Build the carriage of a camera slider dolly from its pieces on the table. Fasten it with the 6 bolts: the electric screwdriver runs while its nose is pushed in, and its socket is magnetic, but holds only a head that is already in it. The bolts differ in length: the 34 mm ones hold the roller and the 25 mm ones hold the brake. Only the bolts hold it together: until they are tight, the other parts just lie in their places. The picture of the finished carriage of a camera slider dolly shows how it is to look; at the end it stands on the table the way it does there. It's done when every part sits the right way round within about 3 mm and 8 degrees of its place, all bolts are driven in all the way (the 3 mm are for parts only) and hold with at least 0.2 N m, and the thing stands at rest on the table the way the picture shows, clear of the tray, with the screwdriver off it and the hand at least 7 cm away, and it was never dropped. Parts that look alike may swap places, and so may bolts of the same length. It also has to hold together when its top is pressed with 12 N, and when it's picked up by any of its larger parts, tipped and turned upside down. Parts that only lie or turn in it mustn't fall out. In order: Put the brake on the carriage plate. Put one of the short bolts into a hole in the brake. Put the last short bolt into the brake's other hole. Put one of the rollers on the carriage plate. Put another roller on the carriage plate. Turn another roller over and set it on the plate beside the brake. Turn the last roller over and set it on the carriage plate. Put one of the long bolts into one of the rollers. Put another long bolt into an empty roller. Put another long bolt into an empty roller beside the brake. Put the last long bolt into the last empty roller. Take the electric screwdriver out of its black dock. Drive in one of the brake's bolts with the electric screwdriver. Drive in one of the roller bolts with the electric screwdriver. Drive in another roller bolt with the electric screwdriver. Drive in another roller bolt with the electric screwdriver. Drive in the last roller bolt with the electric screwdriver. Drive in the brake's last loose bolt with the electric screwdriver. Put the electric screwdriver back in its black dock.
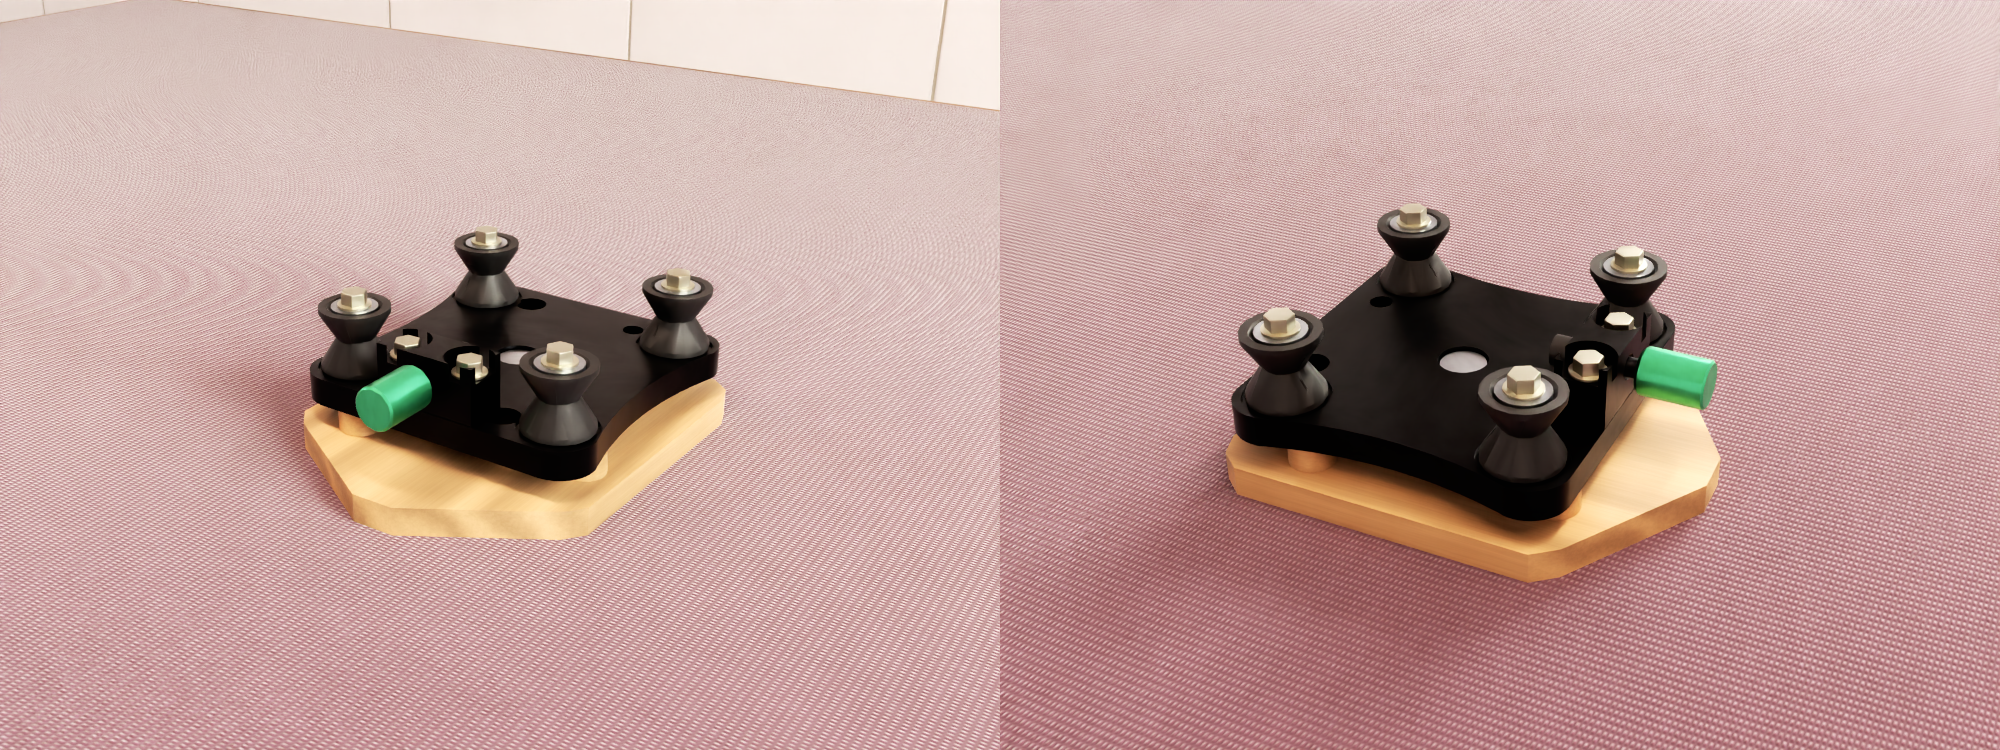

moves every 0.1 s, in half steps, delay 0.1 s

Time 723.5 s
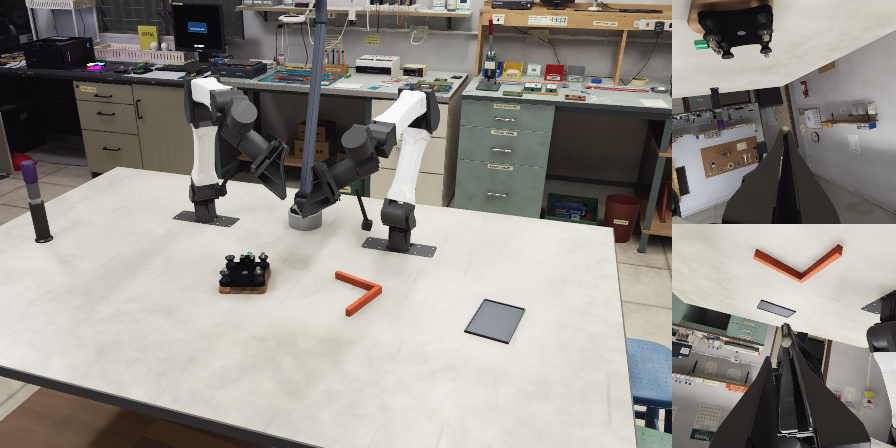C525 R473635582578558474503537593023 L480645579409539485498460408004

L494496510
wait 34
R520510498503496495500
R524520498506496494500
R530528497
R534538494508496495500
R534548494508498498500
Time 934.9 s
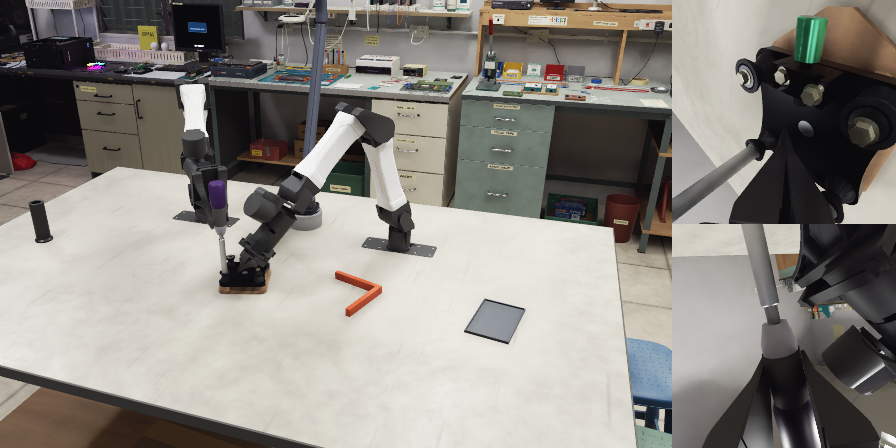C525 R436645576546511412589499547031 L439686585435574485576562479000

R501344503449500488500
R502360501
hold
hold
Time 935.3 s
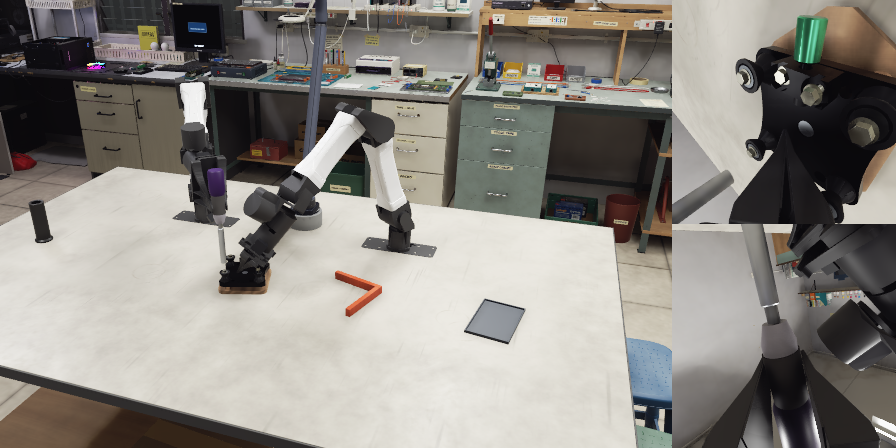C525 R435638577546504411589501546031 L439686585435574485576562479000

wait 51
L588624540517498447500
L584608535516498454500
L570584532513498461500
L554558530510498471500
L537526524507500481500
L520492517504502493500
R508400498468494495500 L513462510504498500500
R521404496469486498500 L506434506506488506500
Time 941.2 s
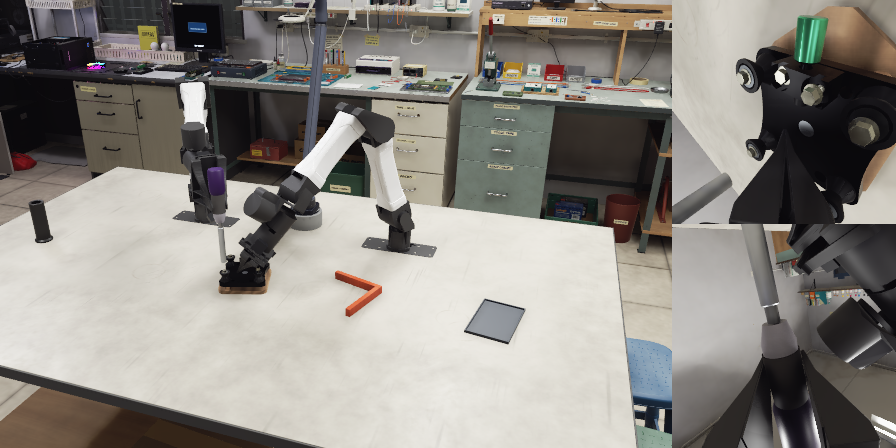C525 R435637577546503411589502546031 L439685585434574485575562479000

R538412499473476503500 L508418498507474511500
R555422502478466506500 L514412488507458516500
R568428503484458507500 L523414485507442523500
R576438501489450510500 L536426491512434530500
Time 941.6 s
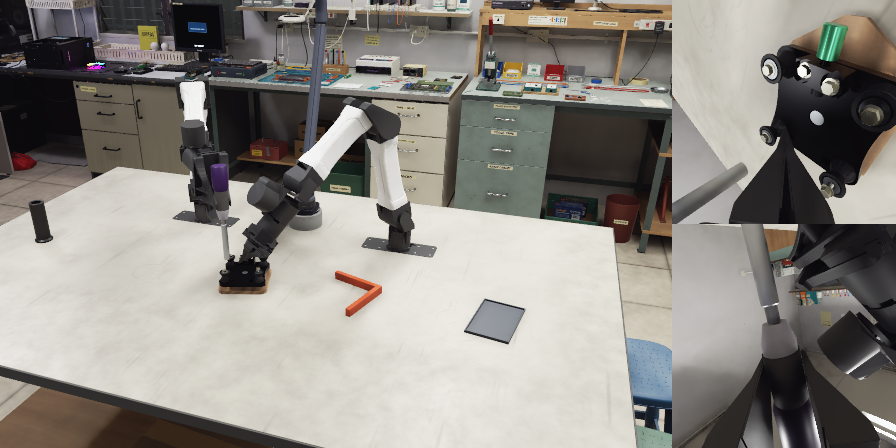C525 R438635577553502415585503553031 L440676585433572481574566487000

R581442501492446509500 L550444502516430535500
R581440504492442509500 L556454507518430541500
R578432506489442507500 L555458509515436546500
R575424507484444504500 L549464508510444546500
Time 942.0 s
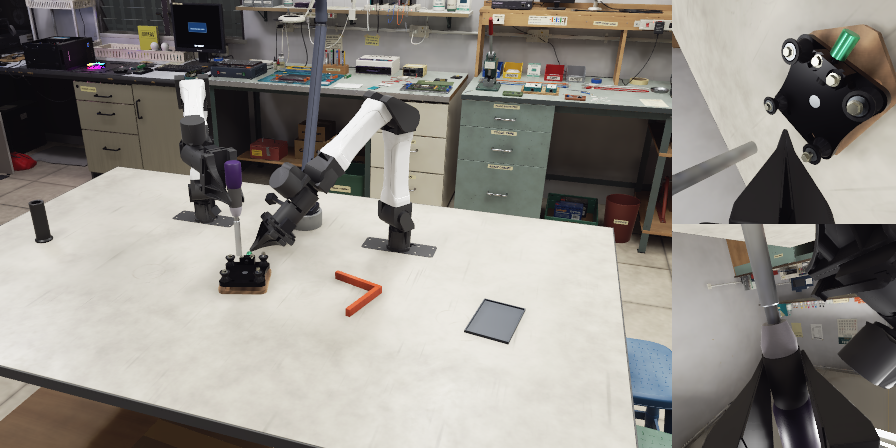C525 R447633577569508428572504569031 L449671587432566467567574511000

R569422506480450502500 L536486505507456539500
R562424502478458501500 L521516501504468528500
R549446499479466499500 L508540495504480516500
R536474498 L500552493505486508500
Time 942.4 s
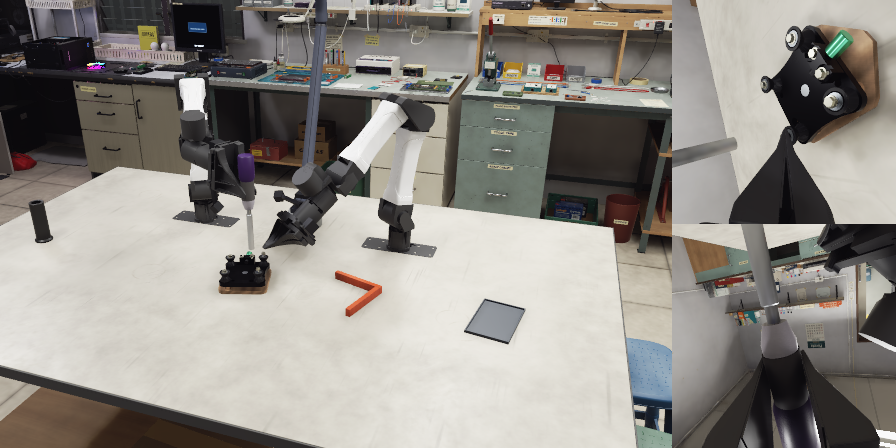C525 R454629577581509442558505581031 L456672590431558457552581526000

R525498501482482499500 L495550492504492505500
R518510501485486498500 L494542494503494502500
R515510502 L498528496
R513506501483492497500
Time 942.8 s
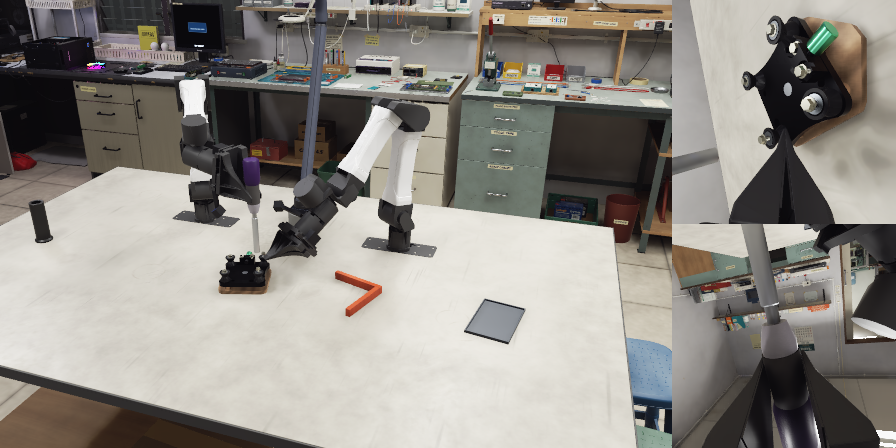C525 R457633577584510447553504585031 L456679589432559456551581529000

R513494498 L498506496
hold
hold
hold
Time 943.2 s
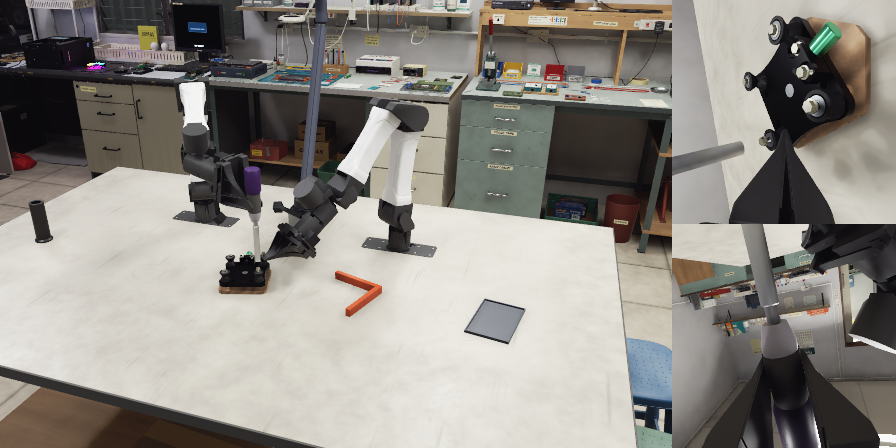C525 R457638578585512448552502585031 L455678589431557456550582529000

hold
L503514502
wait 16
L499512502500498500500
L496512500499500502500
L493520496
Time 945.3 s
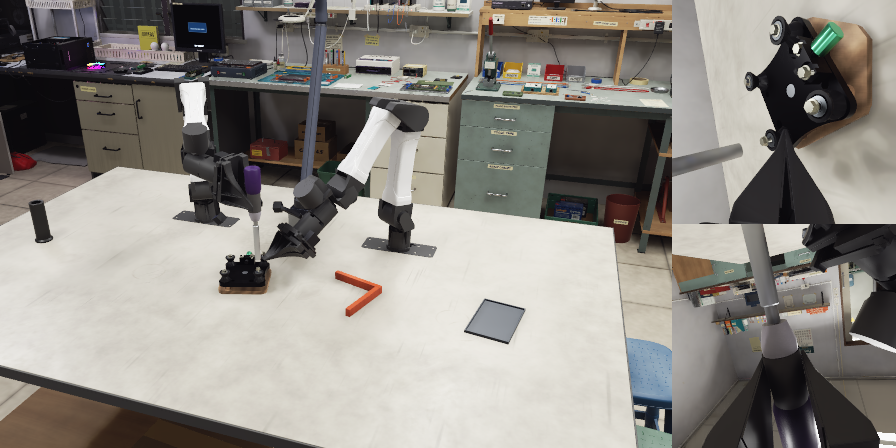C525 R457637577585511448552503585031 L455678589431557456549582529000

L493532491498500499500
L496542491
L500546493500500496500
L507550500501500494500
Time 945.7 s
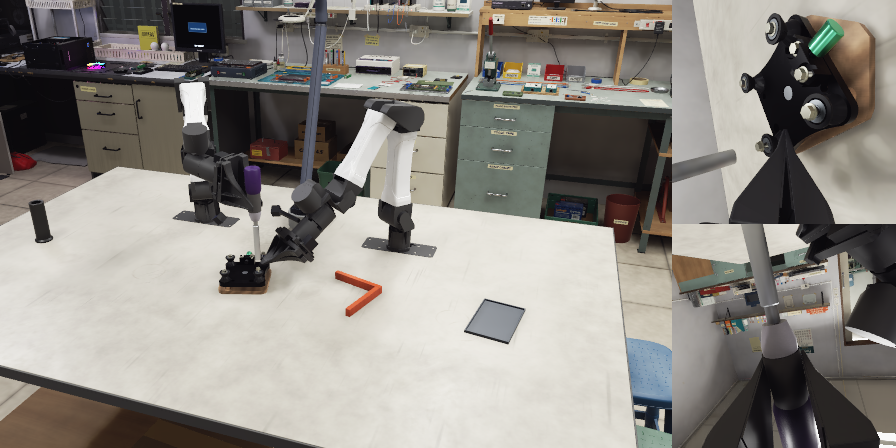C525 R457637577585511448552503585031 L454681587431557455549582529000

L518552506503500488500
L530568516508500479500
L546586525511502469500
L564608533517502459500
L582626542521502449500
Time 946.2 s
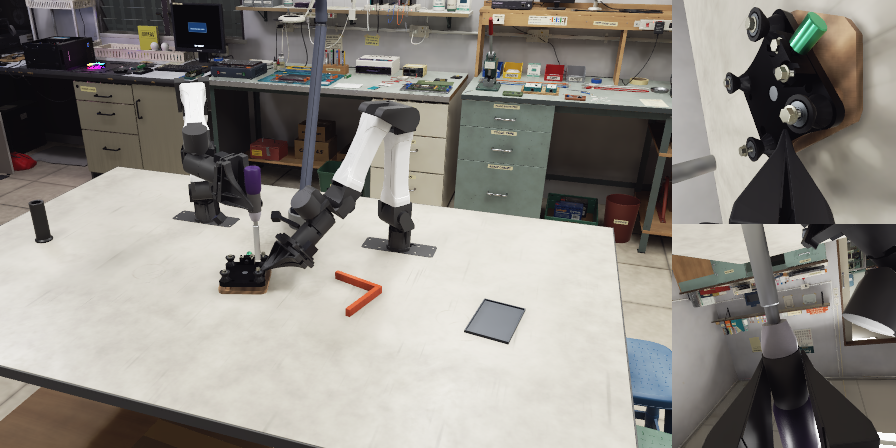C525 R457637577585511448552503585031 L454685588432559456551581530000

L586630544522502448500
L586630544
hold
hold
L586628544
hold
hold
hold
hold
hold
hold
hold
hold
hold
hold
hold
hold
hold
R511466497
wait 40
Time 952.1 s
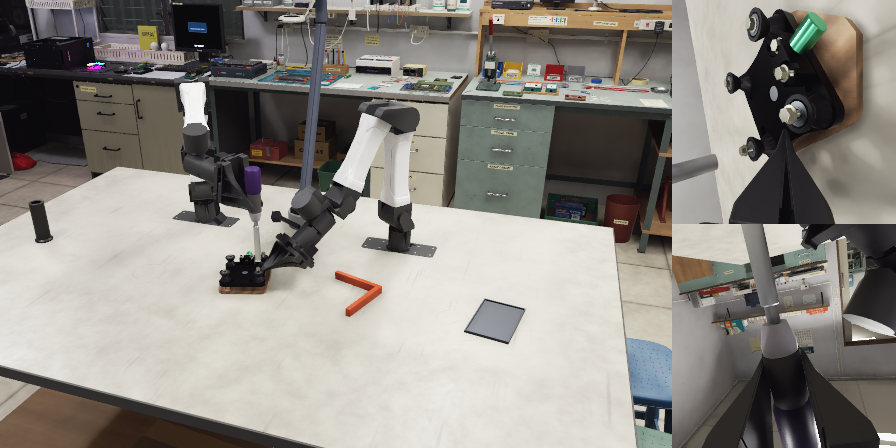C525 R457637577585511448552503585031 L454685588432559456551581530000

hold
hold
hold
hold
hold
hold
hold
hold
hold
hold
hold
hold
hold
hold
hold
L586628544523502446500
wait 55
R509462496
hold
hold
hold
hold
hold
hold
hold
hold
hold
hold
hold
hold
hold
hold
hold
hold
hold
hold
hold
hold
hold
hold
hold
hold
hold
hold
hold
hold
hold
hold
hold
hold
hold
hold
hold
hold
R508458495
R499440490476508493500
R490422482475522488500
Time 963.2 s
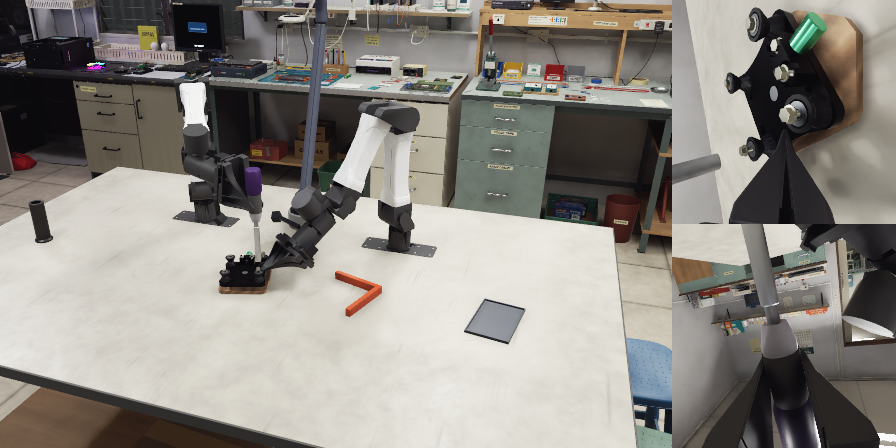C525 R457638578585511448552502586031 L454685588432559456551581530000

R481418477474534485500
R478420478474544480500
R481424489474544478500
R488424497472542477500
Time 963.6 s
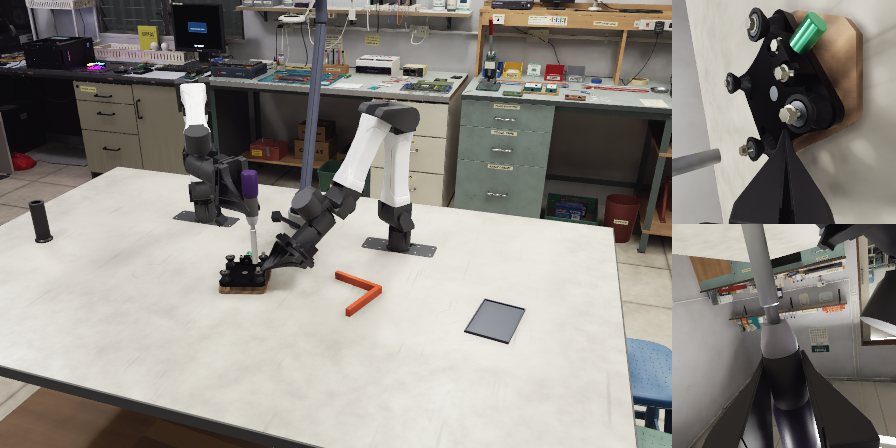C525 R455638575579511440560502580031 L454685588432559456551581530000

R496424507473536479500
R502424513472528481500
R505420512
R505416508471512483500
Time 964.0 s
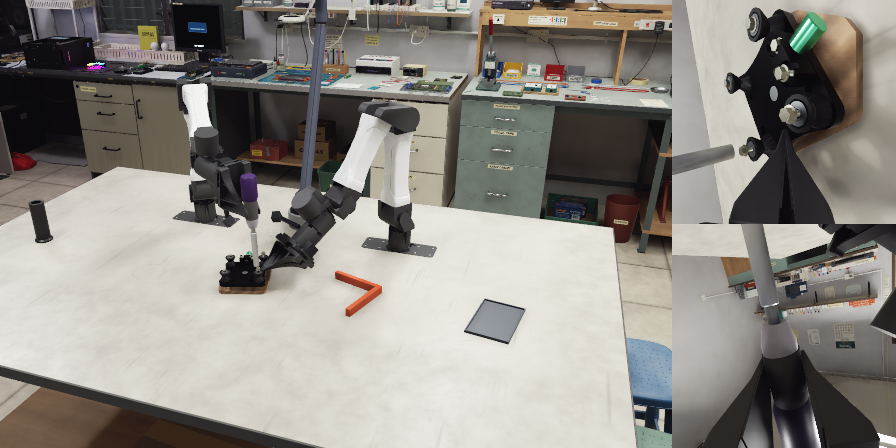C525 R455641577568509428573499568031 L454685588432559456551581530000

R502414504
R502414501471506485500
hold
hold
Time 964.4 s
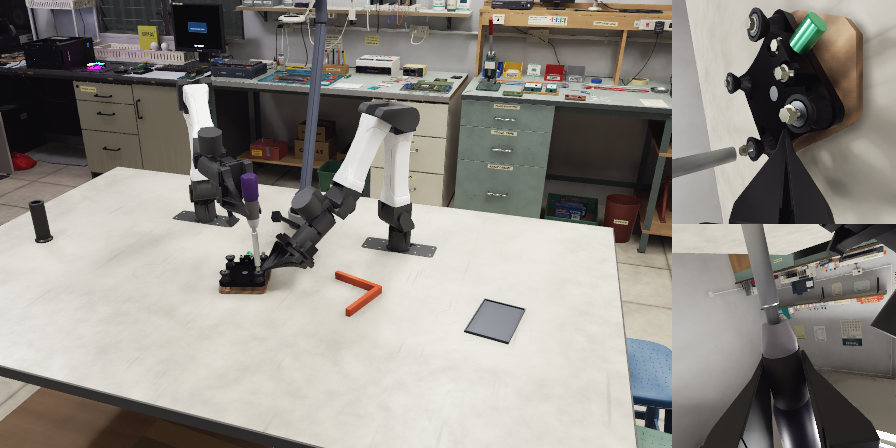C525 R455641577566508425575498566031 L454685588432559456551581530000

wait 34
R503418502
R505432496476500490500
R504448489481500493500
R505456484482500494500
R505466484484500495500
R503492490494500499500
R502514497502500501500
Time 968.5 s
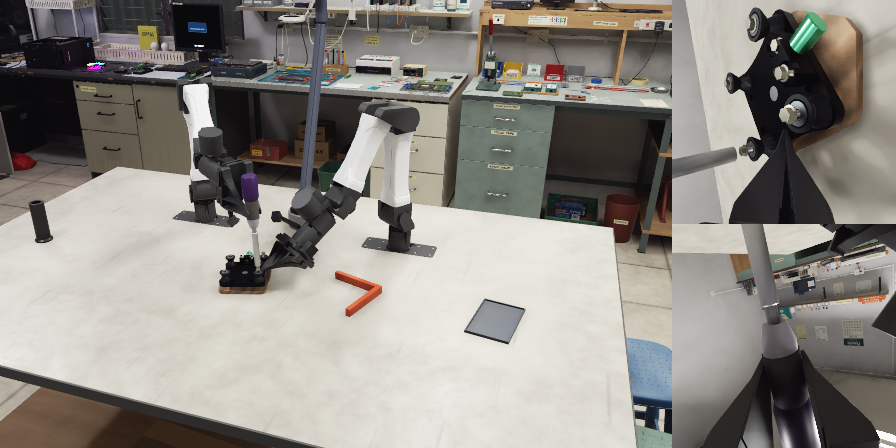C525 R455641577565508425576498565031 L454685588432559456551581530000

R501510498502500501500
hold
hold
hold
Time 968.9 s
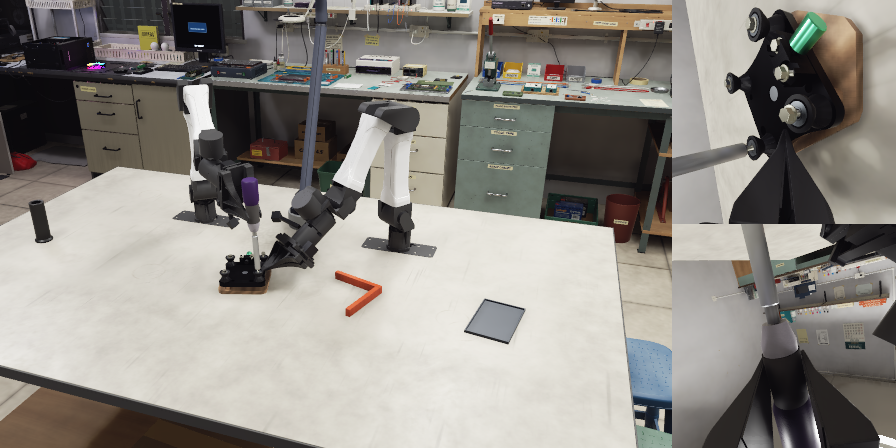C525 R455644577565510425576497565031 L454685588432559456551581530000

R501496498
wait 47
R501462498489500496500
R501416498475500492500
R498398499469502489500
R495392497467504490500
R494392494467508490500
R497394494467510490500
R502398497
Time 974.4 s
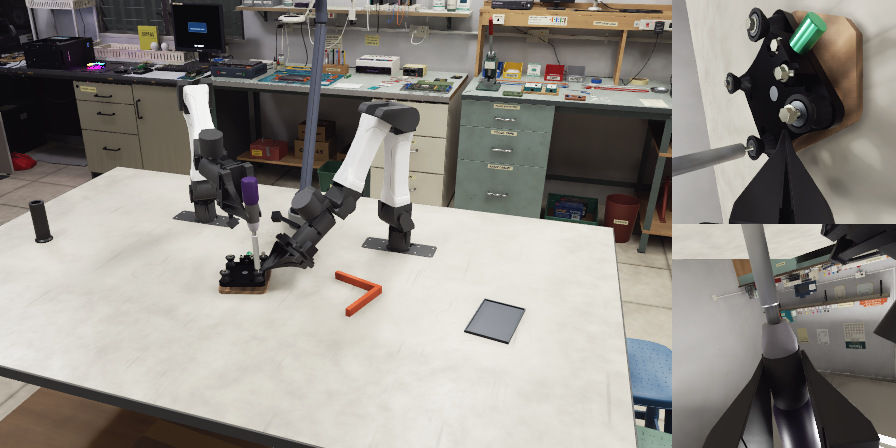C525 R455642577565509424576498565031 L454685588432559456551581529000

R508402498
R511402502
R507402500
hold
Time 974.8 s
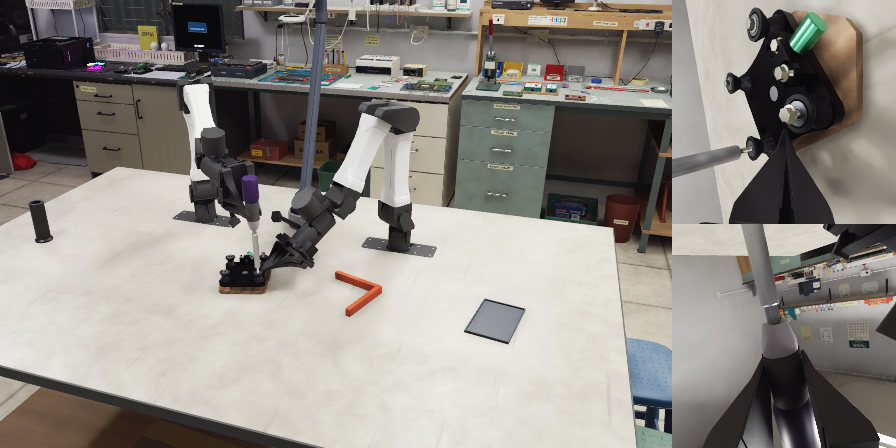C525 R455642576563509422578498563031 L454685588432559456551581529000

hold
hold
hold
hold
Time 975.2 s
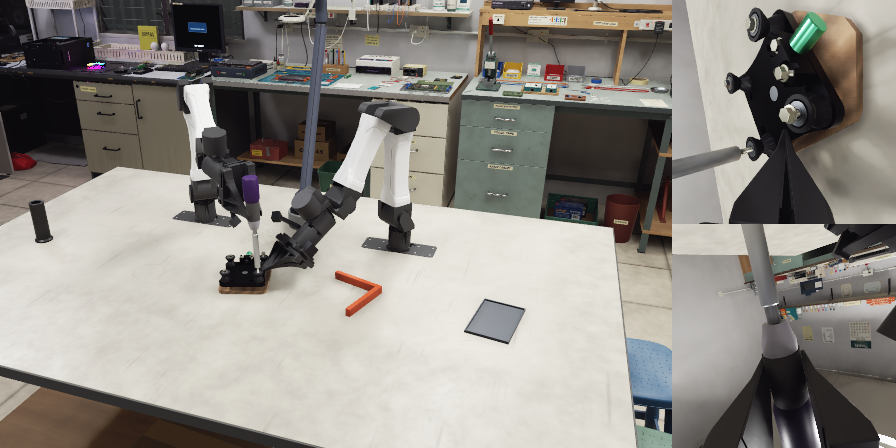C525 R455642576562509422579499562031 L454685588432559456551581529000

hold
hold
hold
hold
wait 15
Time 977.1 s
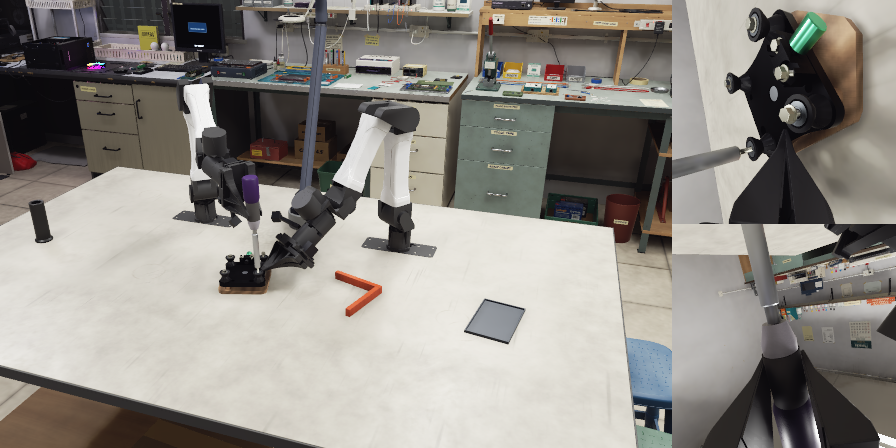C525 R455641576562509422579499562031 L454685588432559456551581529000

hold
hold
R504404500471500490500
R504410498474500489500
R504418493477500489500
R504420493478500487500
hold
R504420493
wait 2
